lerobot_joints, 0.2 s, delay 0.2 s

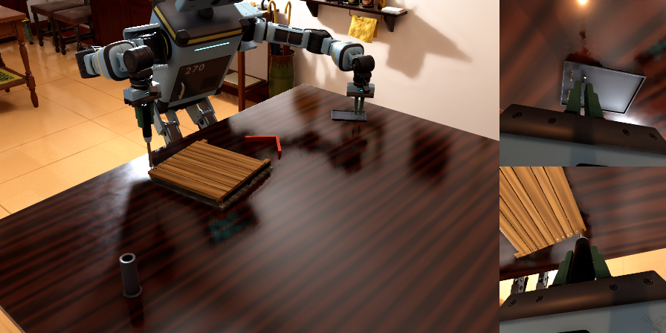R joints 136 65 -89 78 -87 105 3, 534 -503 226, 0 0 -100, 17 -99 0, 29. L joints 108 49 -77 64 -99 88 -34, 615 444 32, 0 0 -100, -74 -67 0, 8. Torso joints 336. Base. Camera 1921 -1150 920, -69 53 -50, 61 79 0
{"right_j1.pos": 136.3, "right_j2.pos": 64.8, "right_j3.pos": -88.5, "right_j4.pos": 77.6, "right_j5.pos": -87.0, "right_j6.pos": 105.2, "right_j7.pos": 3.3, "right_grip.pos": 27, "left_j1.pos": 107.7, "left_j2.pos": 49.3, "left_j3.pos": -76.8, "left_j4.pos": 63.5, "left_j5.pos": -99.4, "left_j6.pos": 87.9, "left_j7.pos": -34.5, "left_grip.pos": 7, "t1.pos": 335.9, "forward.pos": 0.0, "left.pos": 0.0, "turn_left.pos": 0.0}

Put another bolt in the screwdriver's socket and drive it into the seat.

{"right_j1.pos": 135.9, "right_j2.pos": 65.1, "right_j3.pos": -88.5, "right_j4.pos": 77.9, "right_j5.pos": -87.1, "right_j6.pos": 104.6, "right_j7.pos": 3.3, "right_grip.pos": 0, "left_j1.pos": 107.7, "left_j2.pos": 49.3, "left_j3.pos": -76.8, "left_j4.pos": 63.6, "left_j5.pos": -99.4, "left_j6.pos": 87.9, "left_j7.pos": -34.5, "left_grip.pos": 8, "t1.pos": 336.0, "forward.pos": 0.0, "left.pos": 0.1, "turn_left.pos": 0.0}
